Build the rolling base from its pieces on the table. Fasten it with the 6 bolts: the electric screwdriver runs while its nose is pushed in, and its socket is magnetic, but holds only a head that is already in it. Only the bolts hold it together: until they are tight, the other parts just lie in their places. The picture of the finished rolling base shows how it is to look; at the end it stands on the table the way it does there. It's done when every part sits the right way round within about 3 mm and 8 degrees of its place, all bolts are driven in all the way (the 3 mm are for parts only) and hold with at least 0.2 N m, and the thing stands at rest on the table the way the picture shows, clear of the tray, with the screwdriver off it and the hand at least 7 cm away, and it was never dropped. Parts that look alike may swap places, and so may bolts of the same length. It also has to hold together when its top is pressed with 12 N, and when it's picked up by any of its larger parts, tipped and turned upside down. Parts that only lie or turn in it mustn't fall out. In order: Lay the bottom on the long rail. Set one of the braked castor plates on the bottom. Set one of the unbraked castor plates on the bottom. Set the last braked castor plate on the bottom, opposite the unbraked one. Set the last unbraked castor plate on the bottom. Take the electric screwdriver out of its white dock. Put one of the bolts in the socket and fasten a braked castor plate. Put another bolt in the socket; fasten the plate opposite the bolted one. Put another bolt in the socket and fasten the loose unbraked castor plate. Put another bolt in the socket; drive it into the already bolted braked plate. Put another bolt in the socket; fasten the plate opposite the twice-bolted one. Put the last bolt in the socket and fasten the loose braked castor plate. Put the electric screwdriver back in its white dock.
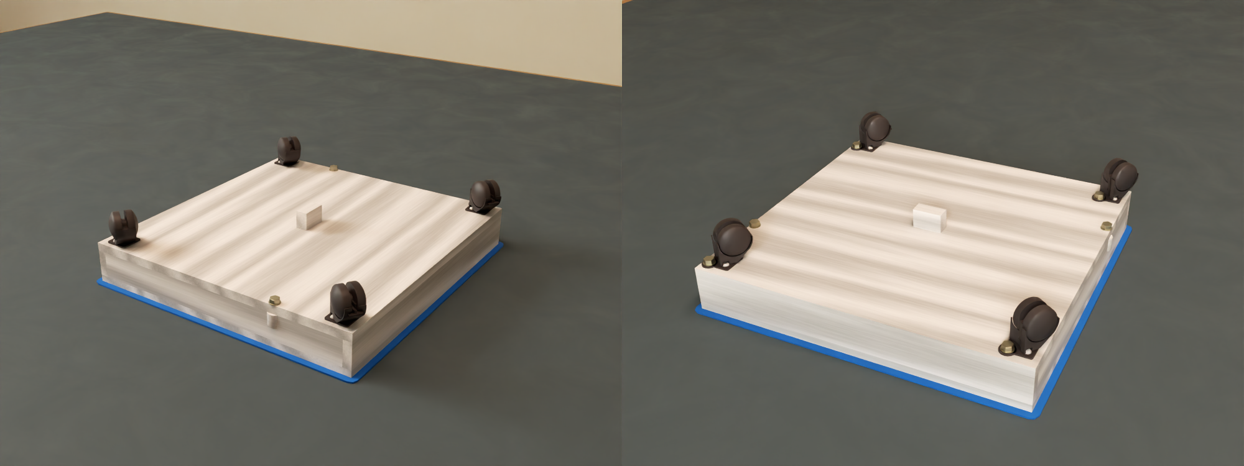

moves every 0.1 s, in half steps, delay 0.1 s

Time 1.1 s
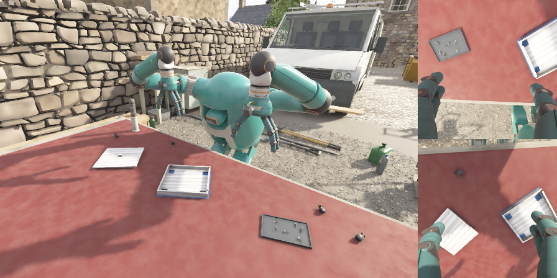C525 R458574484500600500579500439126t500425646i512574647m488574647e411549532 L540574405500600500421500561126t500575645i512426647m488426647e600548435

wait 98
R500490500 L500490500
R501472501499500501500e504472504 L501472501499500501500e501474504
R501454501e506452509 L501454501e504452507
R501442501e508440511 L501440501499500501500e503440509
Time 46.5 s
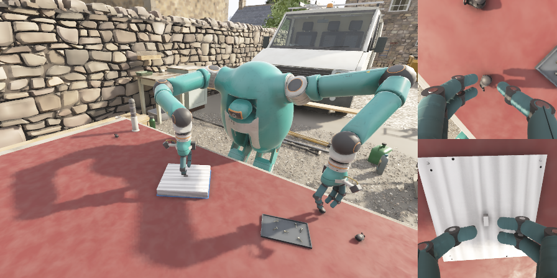C525 R480622434502600505505495600026t500477629i512521631m488521631e449554499 L606627391500600500406500467029t500524646i512478646m488478646e657527426

hold
hold
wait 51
L500502500
L500510503
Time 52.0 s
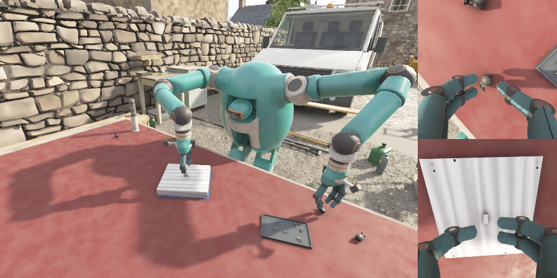C525 R480621434502600505505495600026t500477629i512521631m488521631e449554499 L606627391500600500406500467029t500524646i512478646m488478646e657527426

L499518504
L500522503
L501524501
L500522500
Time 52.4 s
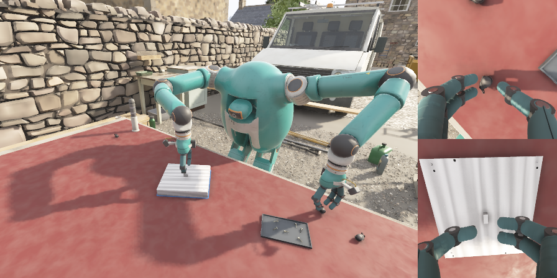C525 R480621434502600505505495600026t500477629i512521631m488521631e449554499 L606632391500600500406500467029t500524646i512478646m488478646e656529425

L500518500
L499512501
hold
L500500500
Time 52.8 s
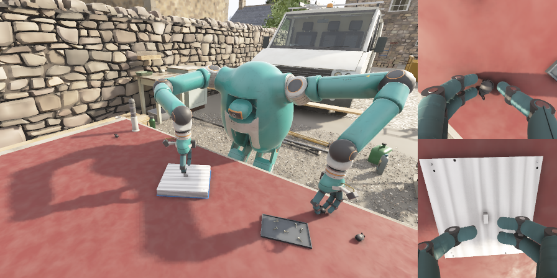C525 R480621434502600505505495600026t500477629i512521631m488521631e449554499 L606634391500600500406500467029t500524646i512478646m488478646e656531424

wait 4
L501502501
Lt500498500i500501501m500501501
L500502500t500495500i500509501m500509501
Lt500494500i500510500m500510500
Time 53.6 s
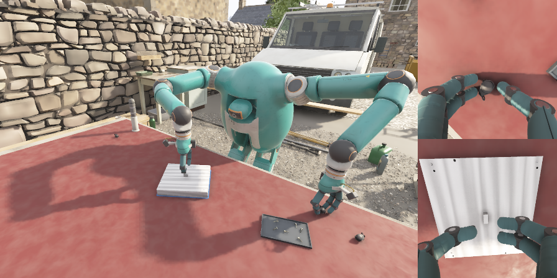C525 R480621434502600505505495600026t500477629i512521631m488521631e449554499 L606634392500600500406500467028t500523646i512478647m488478647e656531424

Lt500495500i500506500m500506500
Lt500495500i500505500m500504500
L500502500t500497499i500502499m500503499
Lt500494497i500505498m500506497
